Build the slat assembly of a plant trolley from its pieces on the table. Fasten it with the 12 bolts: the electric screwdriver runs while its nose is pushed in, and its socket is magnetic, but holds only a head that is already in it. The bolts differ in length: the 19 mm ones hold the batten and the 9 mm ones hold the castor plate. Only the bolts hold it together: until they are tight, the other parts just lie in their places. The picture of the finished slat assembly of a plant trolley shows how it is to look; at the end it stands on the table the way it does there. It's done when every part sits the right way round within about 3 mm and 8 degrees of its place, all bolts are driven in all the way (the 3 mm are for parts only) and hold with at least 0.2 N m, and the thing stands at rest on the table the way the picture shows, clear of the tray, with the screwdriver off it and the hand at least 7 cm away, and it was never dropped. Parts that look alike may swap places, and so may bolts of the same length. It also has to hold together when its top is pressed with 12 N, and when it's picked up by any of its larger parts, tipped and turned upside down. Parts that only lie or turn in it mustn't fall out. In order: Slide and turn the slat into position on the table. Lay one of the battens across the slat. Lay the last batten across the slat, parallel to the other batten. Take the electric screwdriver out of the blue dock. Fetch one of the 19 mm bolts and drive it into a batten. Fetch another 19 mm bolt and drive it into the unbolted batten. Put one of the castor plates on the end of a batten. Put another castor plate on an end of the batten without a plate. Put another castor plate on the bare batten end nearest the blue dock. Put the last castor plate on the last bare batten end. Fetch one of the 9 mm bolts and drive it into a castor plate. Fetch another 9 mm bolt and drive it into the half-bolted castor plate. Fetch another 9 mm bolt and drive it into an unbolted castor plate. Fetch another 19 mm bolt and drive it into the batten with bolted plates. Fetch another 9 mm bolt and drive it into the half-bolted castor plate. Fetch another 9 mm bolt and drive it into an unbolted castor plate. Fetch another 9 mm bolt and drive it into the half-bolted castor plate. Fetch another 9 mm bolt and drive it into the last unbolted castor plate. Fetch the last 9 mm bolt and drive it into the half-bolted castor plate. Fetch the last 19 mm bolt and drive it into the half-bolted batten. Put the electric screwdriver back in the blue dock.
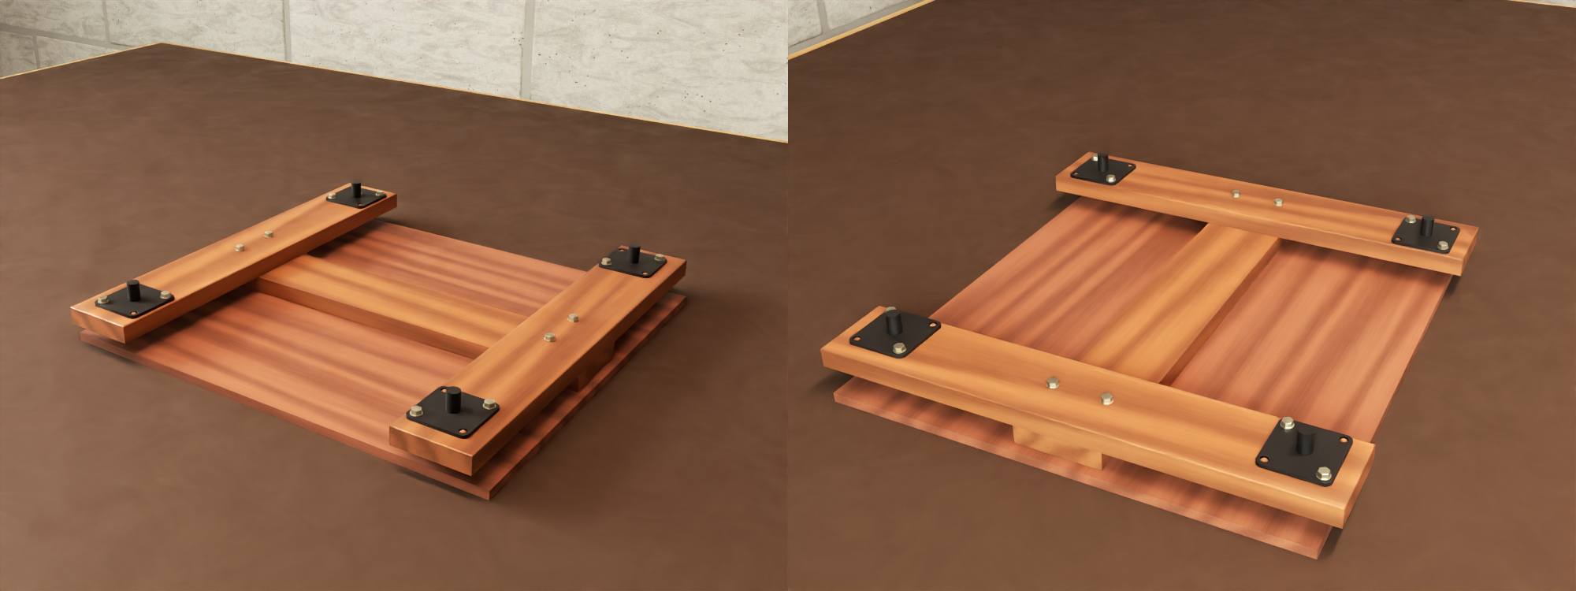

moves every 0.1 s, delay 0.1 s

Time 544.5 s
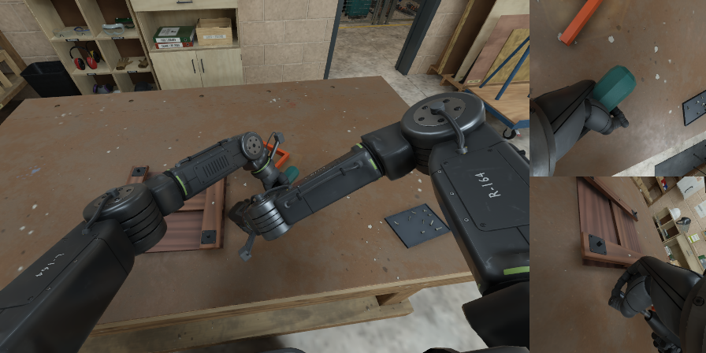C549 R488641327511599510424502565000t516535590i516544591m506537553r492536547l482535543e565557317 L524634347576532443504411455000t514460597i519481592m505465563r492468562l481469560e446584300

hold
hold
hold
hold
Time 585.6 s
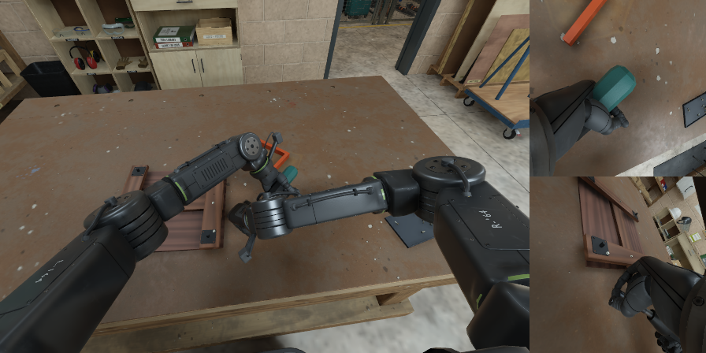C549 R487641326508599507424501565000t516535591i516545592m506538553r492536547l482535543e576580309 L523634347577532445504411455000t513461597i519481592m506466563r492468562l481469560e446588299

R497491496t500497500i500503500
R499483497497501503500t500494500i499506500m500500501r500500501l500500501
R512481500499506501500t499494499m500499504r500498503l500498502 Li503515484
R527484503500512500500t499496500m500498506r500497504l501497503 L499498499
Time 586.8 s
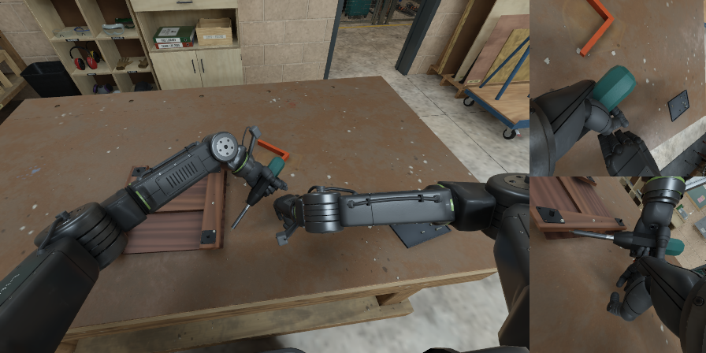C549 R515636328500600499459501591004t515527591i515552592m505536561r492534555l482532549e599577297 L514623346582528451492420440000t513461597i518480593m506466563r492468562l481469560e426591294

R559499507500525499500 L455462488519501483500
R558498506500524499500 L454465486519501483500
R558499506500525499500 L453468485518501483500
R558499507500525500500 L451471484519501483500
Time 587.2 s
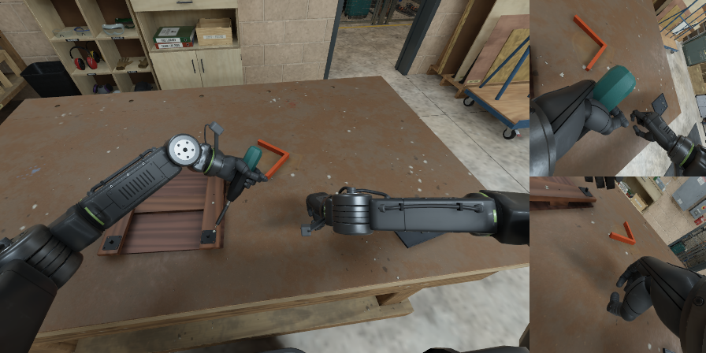C549 R534636330500600499485501599004t515527591i515552592m505536562r492534555l482532550e609573288 L500611343587522456478437426000t513461597i519480592m506466563r492468562l481469560e410593285

R558501507501525500500 L450474483519501483500i504516483
R558502507501525499500 L450478482519501483500
R558504508501525499500 L450481480519501483500
R558505509500525499500 L449484479519501482500i503516483
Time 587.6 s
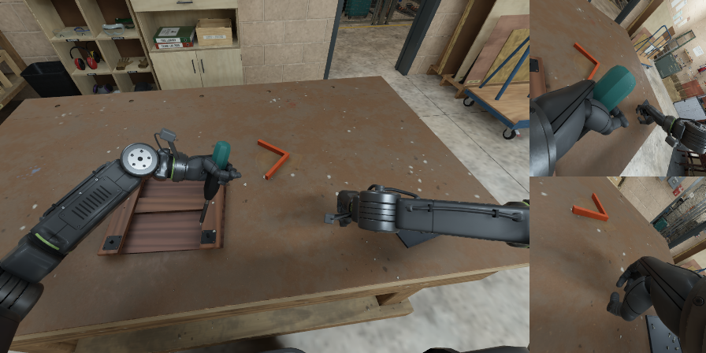C549 R552636333500600499512501599004t515527591i515552592m505536562r492534555l482532550e617570279 L486602339590514459468458415000t513461597i519480592m506466563r492468562l481469560e399597272

R557505509500525500500 L449487477519501482500
R557505508500525500500e509489486 L448490475519501482500e490515459
R557506507500525499500 L450493475518501483500
R557506507500525499500 L453495477517501485500
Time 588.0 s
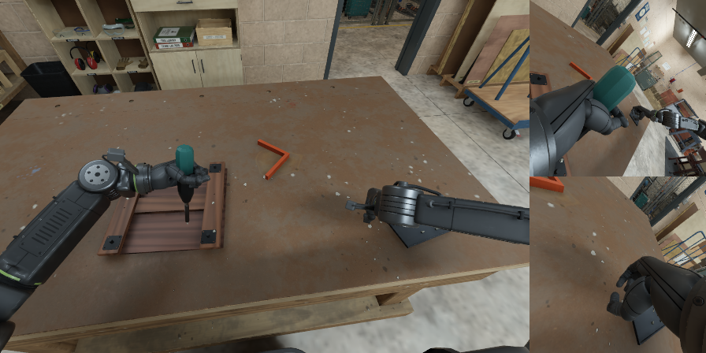C549 R570638336499600499538501593004t515527591i515552592m505536562r492534555l482532550e621567273 L470597333592505461462483409000t513461597i519480592m506466563r492468562l481469560e394602258

R557505507501524499500 L462498482514501487500
R557505507501524500500 L471499487511501490500
R558505507501524500500 L482500492
R558506507500525500500 Lt507485493i503515484
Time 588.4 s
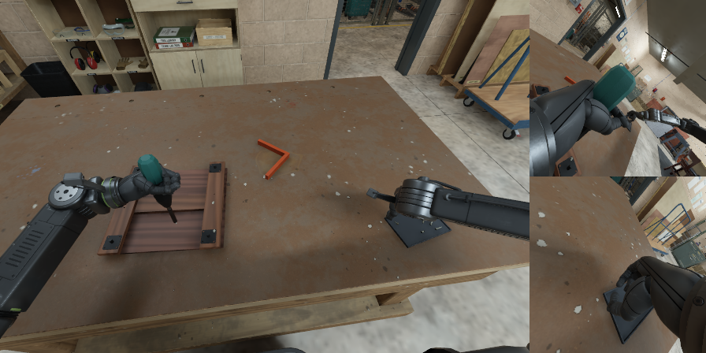C549 R588640338500600500561501579004t515527591i515552592m505536562r492534555l482532550e623564269 L457596327592498461461503408000t513461597i519481592m506466563r492468562l481469560e393605249

R555505506500524499500
R549505504500522499500
R536508502501516499500
R523511501501510499500
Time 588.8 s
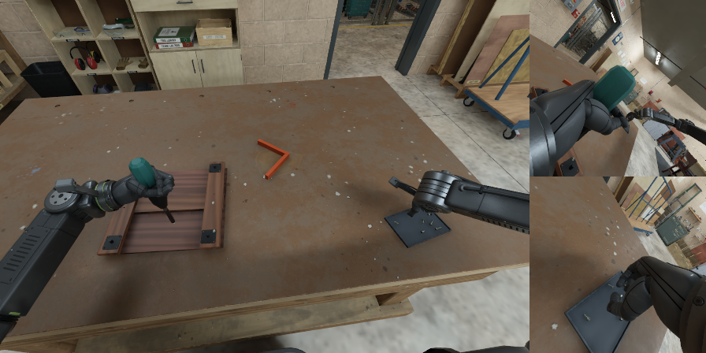C549 R606642340499600499579501561004t515527591i515552592m505536562r492534555l482532550e623564267 L454596326592496460460507408000t513461597i519481592m506466563r492468562l481469560e394606248

R511511500 Li503515485
hold
R501502499
R500500499500500500500 Lt507486494i504517482
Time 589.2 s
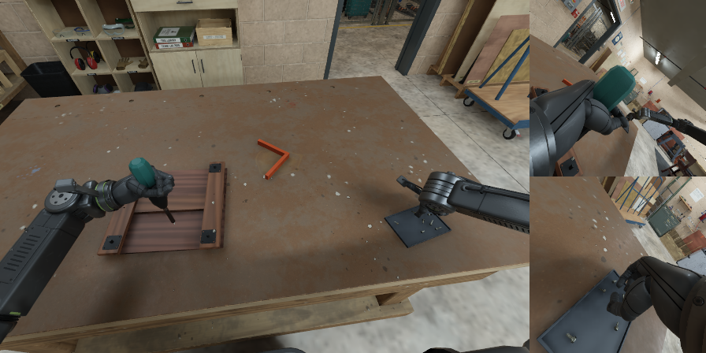C549 R612645341500600500584500554004t515527591i515552592m505536562r492534555l482532550e623565268 L454596326592496460460507408000t513460597i518480593m506466563r492468562l481469560e394606248

hold
hold
R500499499
hold
hold
Li504516483
Li503516484
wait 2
Li504517481
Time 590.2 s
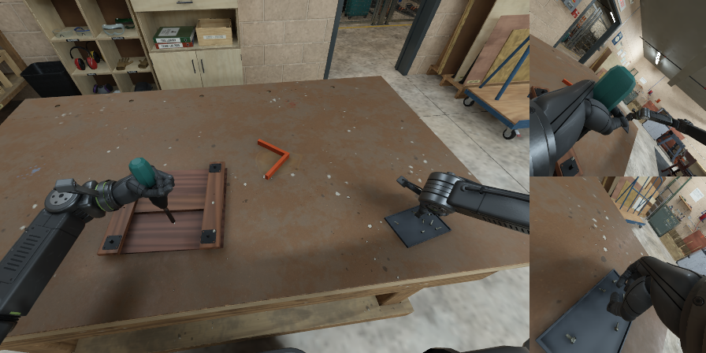C549 R612645341500600500584500554004t515527591i515552592m505536562r492534555l482532550e623565268 L455596326592496460460507408000t513461597i518480593m506466563r492468562l481469560e394606248

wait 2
Li503516484
L501498498
L506499495
L514500491i504517481
L525501485
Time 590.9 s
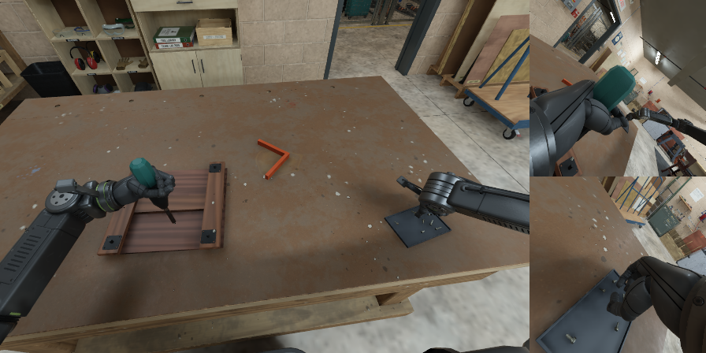C549 R612645341500600500584500554004t515527591i515552592m505536562r492534555l482532550e623565268 L455596325591496460460507409000t513461597i518480593m506466563r492468562l481469560e394606248

L535502479
L539502476i503516484e504506488
L539502476
L531503481
